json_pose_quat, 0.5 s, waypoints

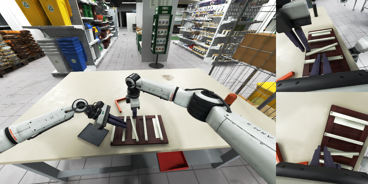R 549 -10 36, 0 0 -100, -100 -8 0, 14. L 473 53 38, -1 -75 -66, -100 2 -1, 8. Base. Head -4 38. Camera 155 -6 529, 79 -5 -61, -7 -100 0
{"right": {"position": [0.549, -0.010, 0.036], "rotation": [0.001, -0.736, 0.677, -0.002], "gripper": 0.014}, "left": {"position": [0.473, 0.053, 0.038], "rotation": [0.293, 0.636, -0.652, 0.290], "gripper": 0.008}, "base": [0.000, 0.000, 0.000], "head": [-0.068, 0.662]}

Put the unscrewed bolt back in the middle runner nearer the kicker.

{"right": {"position": [0.551, -0.010, 0.034], "gripper": 0.000}, "left": {"position": [0.471, 0.054, 0.032], "rotation": [0.291, 0.642, -0.650, 0.285], "gripper": 0.009}}
